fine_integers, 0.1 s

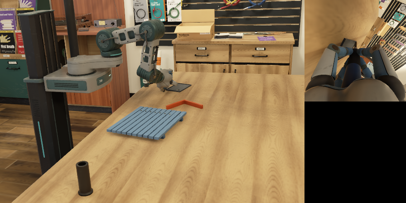R 452 308 820, 8 92 -39, 33 35 88, 24, tips 0 -22 155, 20 0 155, 0 21 155, -21 0 155. Base. Camera 994 -1666 1400, -30 90 -32, 95 30 -5
45218,30806,82020,-4945,-24812,-16616,2395,0,-2203,15528,1958,0,15501,0,2092,15505,-2089,0,15530,0,0,0

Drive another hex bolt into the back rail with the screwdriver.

45520,30694,83172,-4746,-25249,-16284,916,-100,-382,14514,-669,200,13885,-600,-1212,13397,1301,200,13234,-8,4,-3
